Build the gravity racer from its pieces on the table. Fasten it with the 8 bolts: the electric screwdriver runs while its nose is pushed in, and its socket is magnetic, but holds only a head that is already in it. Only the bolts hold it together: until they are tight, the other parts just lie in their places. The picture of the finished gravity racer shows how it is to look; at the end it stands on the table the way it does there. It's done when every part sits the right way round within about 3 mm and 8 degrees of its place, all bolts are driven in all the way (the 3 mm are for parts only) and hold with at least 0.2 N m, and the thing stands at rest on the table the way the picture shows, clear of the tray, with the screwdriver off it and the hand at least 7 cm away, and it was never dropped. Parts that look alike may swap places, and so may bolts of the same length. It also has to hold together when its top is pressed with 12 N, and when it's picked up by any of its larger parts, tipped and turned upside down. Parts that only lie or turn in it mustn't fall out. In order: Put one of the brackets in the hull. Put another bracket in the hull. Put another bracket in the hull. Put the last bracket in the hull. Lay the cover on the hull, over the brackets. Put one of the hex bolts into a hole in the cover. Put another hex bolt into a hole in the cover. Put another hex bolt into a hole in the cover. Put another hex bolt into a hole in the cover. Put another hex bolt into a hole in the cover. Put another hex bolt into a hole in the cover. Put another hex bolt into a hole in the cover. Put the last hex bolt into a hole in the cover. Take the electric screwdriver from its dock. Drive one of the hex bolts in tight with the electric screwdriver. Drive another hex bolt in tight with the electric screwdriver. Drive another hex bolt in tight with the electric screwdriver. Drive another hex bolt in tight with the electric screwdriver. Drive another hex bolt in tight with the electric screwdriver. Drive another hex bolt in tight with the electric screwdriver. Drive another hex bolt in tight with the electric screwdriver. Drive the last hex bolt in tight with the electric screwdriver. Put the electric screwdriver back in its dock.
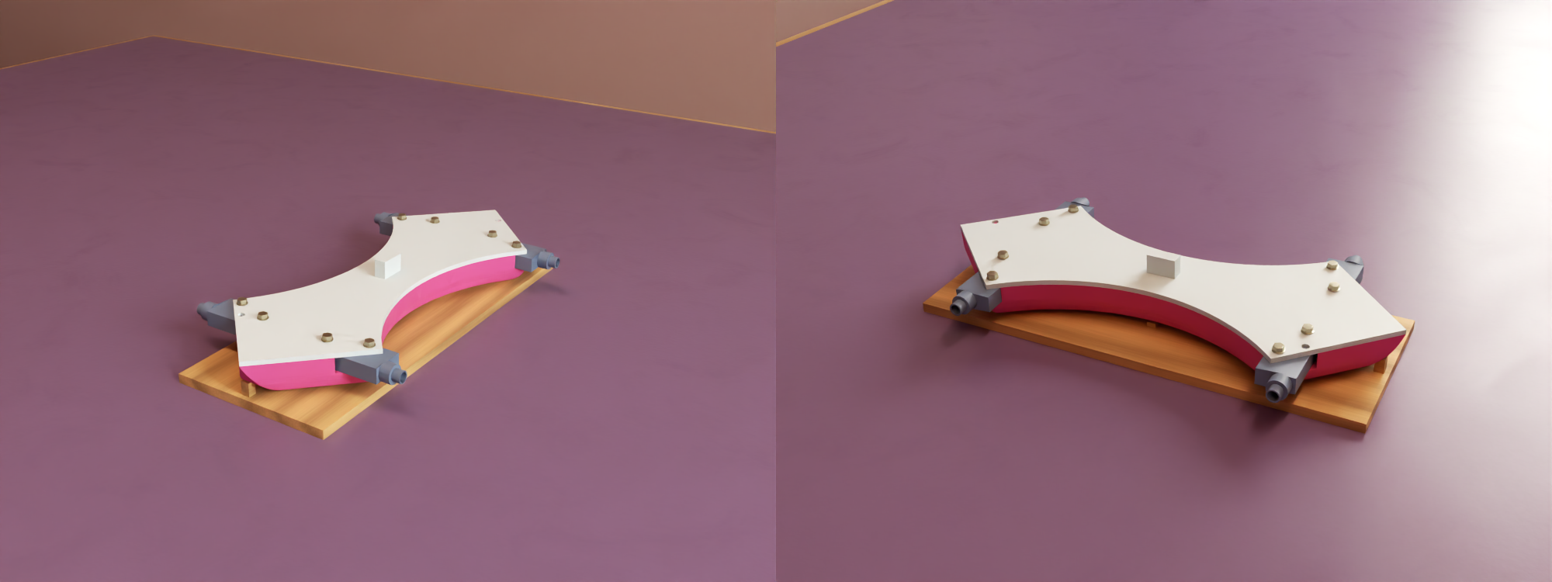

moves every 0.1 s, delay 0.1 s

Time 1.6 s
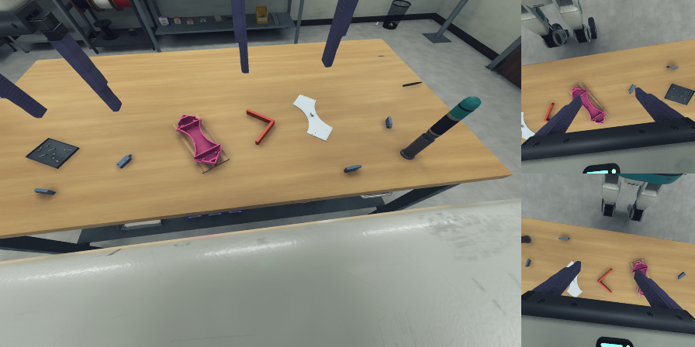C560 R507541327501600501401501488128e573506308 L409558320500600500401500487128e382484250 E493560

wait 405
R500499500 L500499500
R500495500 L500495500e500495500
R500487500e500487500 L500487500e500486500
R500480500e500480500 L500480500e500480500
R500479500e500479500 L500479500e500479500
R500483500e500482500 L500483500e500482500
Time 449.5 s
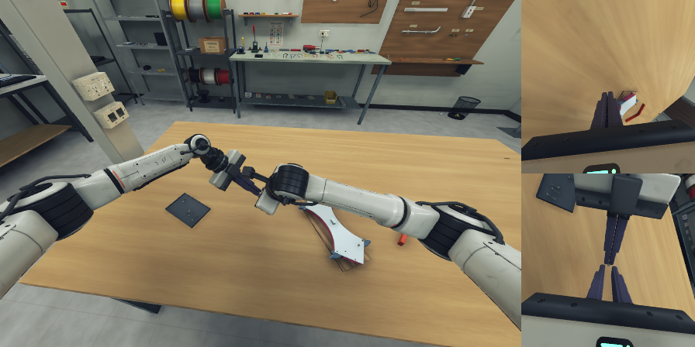C544 R503618348481581555548459578016e588574288 L500624353564577501549459577002e412563293 E500544

R498506505
R499504503
R500502502
hold
hold
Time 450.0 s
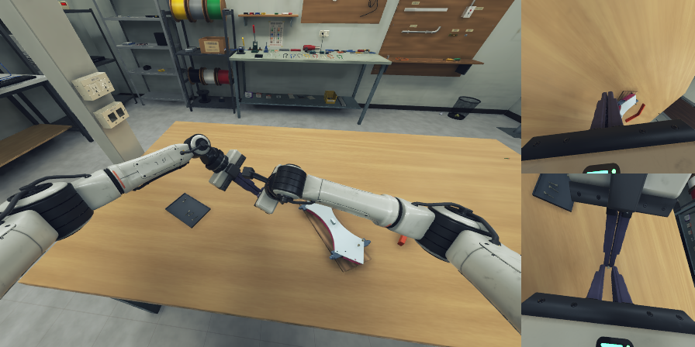C544 R503621350480582554548460578016e587575288 L500624353564577501549459577002e412563292 E500544

R500500500500500500484
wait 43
L500500500500500500514
L500500500500500500512
hold
hold
hold
hold
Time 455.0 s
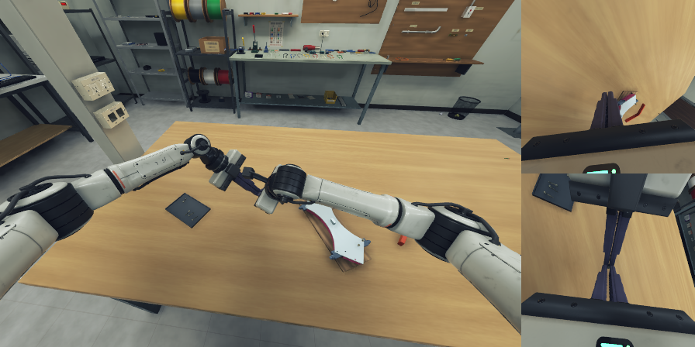C544 R503621350480582554548460578006e587575288 L500624353564577501549459577002e412563292 E500544

hold
hold
hold
R503501498 L498497500
R508502495499500500500 L495494500500500500516
R519504489497501500500 L488489501502502502500
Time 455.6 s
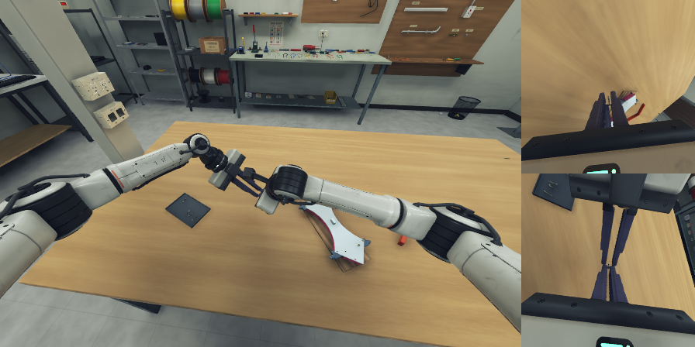C544 R504621349480582554548460578006e588575288 L499623353564577501549459577014e412563292 E500544

R530506483494502499500 L479485501505504504500
R537506477491503499500 L468484502510508507500
R540503473489504498500 L458488503514513510500
R541501471488504497500 L452494505516516512500
R541499470487504497500 L449501506517518514500
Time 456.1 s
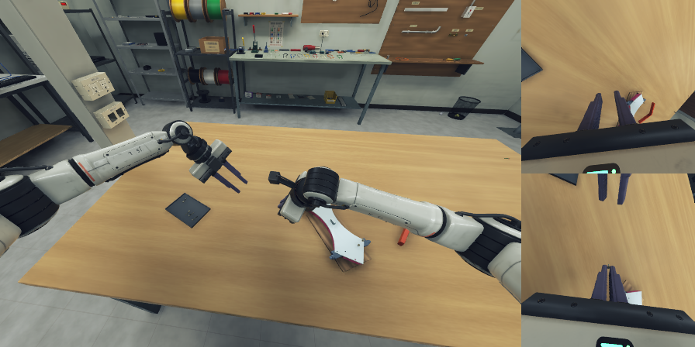C544 R524623336485590541552472581006e604572280 L479616355552585507568454557030e400555289 E500544

R542498470487504497500 L447505506516518515500
R542498470487504497500 L446507506515518515500
R541498469487504497500 L447507506514519516500
R540496469487504496500 L447508505513520517500
R542496469487504496500 L448510505511520517500
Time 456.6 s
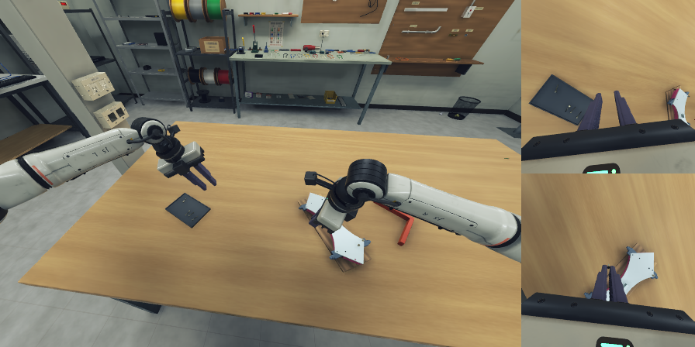C544 R547622319493598519557488581006e618566270 L450619358529594518594468514030e390551282 E500544

R544496470488504496500 L448513506510519517500
R541502472489504496500 L454518505509518517500
R534510475490504496500 L463523503507517516500
R523514482492503497500 L475523503505513512500
R513513490495502498500 L487519502503507507500
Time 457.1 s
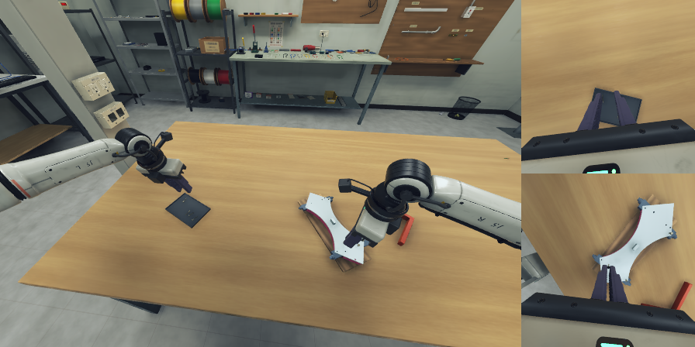C544 R567624305500600501562500578006e628560259 L427630360509596526598497479030e386552278 E500544

R506509495 L495512501501503503500
R502504498499500500500
R500500500
hold
hold
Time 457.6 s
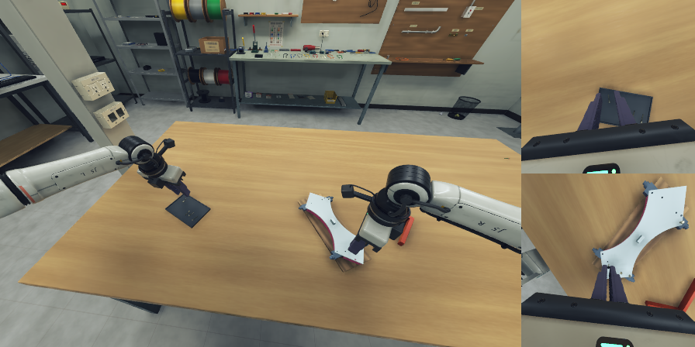C544 R568627304500600498563501578006e628560258 L426633360507596527597499476030e386553278 E500544

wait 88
L500500500500500500479
L500502500
L500505500
R499502500 L500509500
R498504500 L500512500
R497505500 L500511500
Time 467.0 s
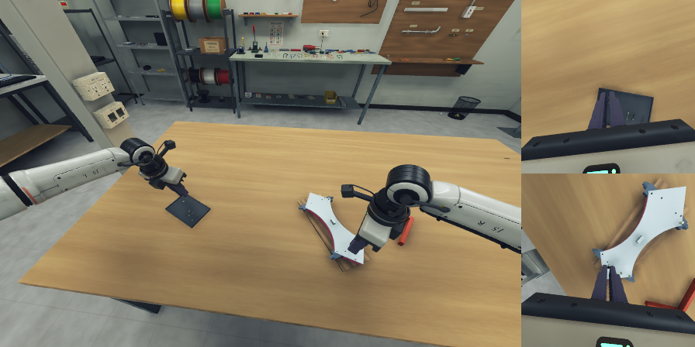C544 R568627304500600498563501578006e628561258 L426635360507596527597499476007e386554278 E500544

R497505500 L500509500
L500505499
R500501500
L499500500
hold
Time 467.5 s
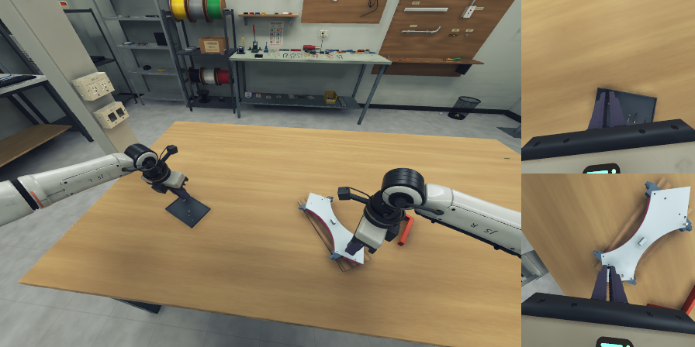C544 R567629304500600498563501578006e627562259 L426639360507596527597499476007e387555278 E500544

hold
R500501499
R500502499501500499500 L500502501501500500500
R500502499 L500503501
R499502500 L500503501
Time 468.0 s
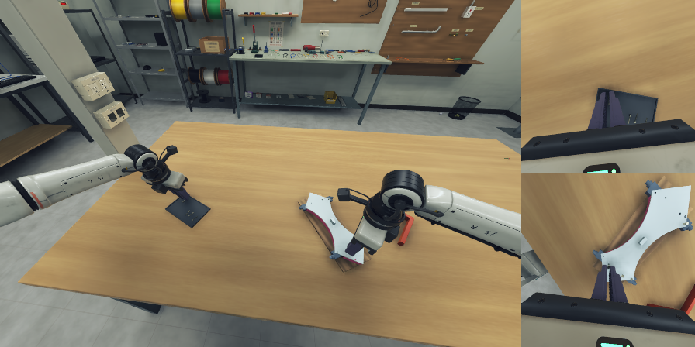C544 R567629303501600499563500578006e627562258 L426640360507596528597500476007e387556278 E500544

R500502500 L500502501
R500502500 L500503500
R500502500 L500503499
R500502500 L500502500
R500502500 L500502500
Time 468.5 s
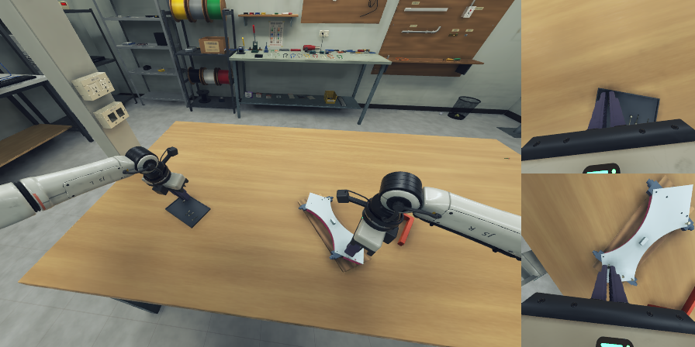C544 R567630303501600499563500578006e627562258 L426641360507596528597500476007e387556278 E500544

R500502500 L500503500
R500502500 L500503499
R500502500 L500504499
R500502500
R500502500 L500505499500500500500
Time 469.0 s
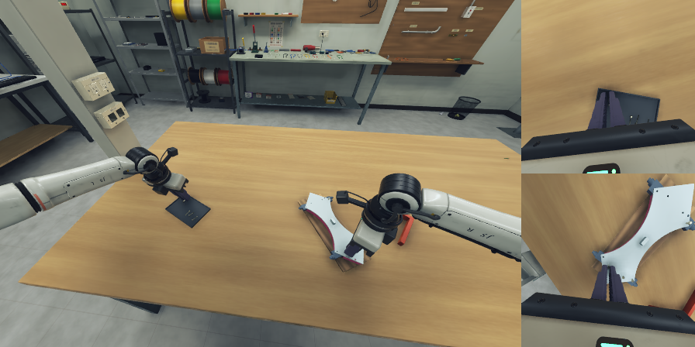C544 R567631303501600499563500578006e627563258 L426641361507596528597500476007e387556278 E500544

R500502500
R500502500
R500502500
R500502500
R500502500
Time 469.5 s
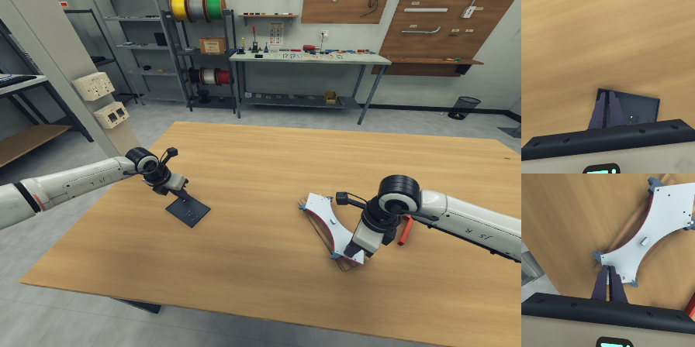C544 R567632304501600499563500578006e627563258 L426641361507596529597500476007e387556278 E500544

hold
hold
hold
hold
R500501500500500500515 L500505500500500500492
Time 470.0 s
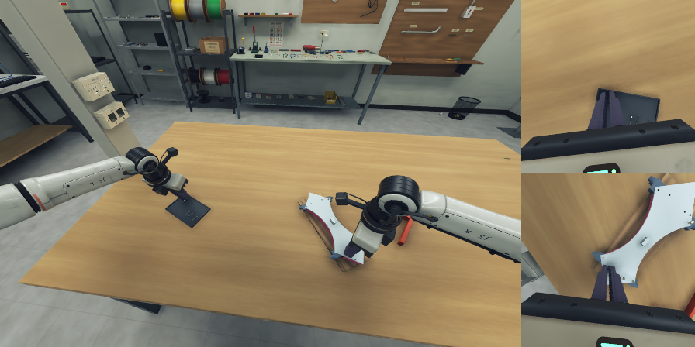C544 R567633304501600500563500578006e627563258 L426641361507596529597500476007e387556278 E500544

R500501500500500500507
hold
L500505499
hold
hold
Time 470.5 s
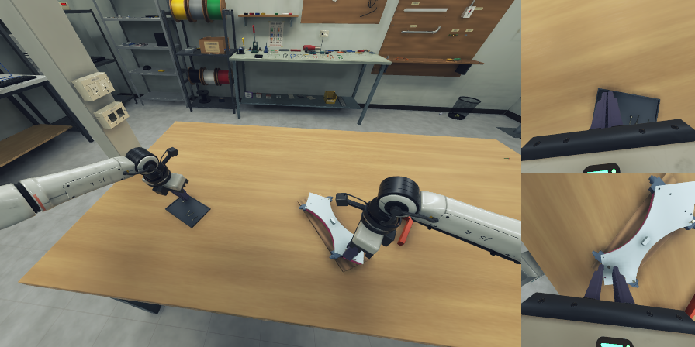C544 R567633303501600500563500578013e627563258 L426641361507595529597500476002e387556278 E500544

hold
hold
hold
hold
hold
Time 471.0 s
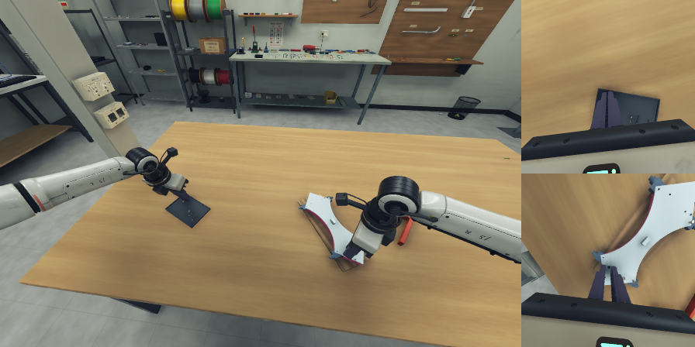C544 R567633303501600500563500578013e627563258 L426641361507595529597500476002e387556278 E500544

hold
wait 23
R500498500 L500503499499500500500
R500494500 L500499499
R498487502501499500503 L503491499499498497500
R494478504503498500500 L509479499498494492500
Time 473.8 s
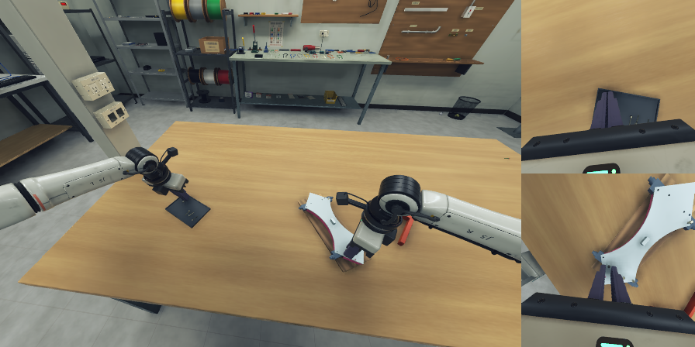C544 R567631303501600500563500578013e627562258 L426641360508596528597499477002e387556278 E500544

R487475508505497500500 L519473498496490487500
R477477515508496501500 L533475497493486482500
R467481521510494501500 L544481496491483478500
R462487524511494500500 L551487495489482477500
R460491525511494500500 L553491494487483477500
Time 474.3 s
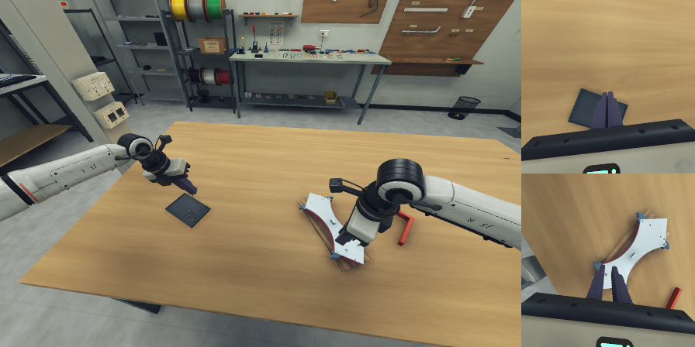C544 R555619311499599514556489582016e620564269 L443628359531592522594467504002e388556279 E500544

R459494525511494500500 L554494493486484477500
R459495525511494500500 L554494494485484477500
R458494525511494500500 L553494494483484478500
R457493525512494500500 L552494494481485479500
R457494526512494499500 L553494494480487480500
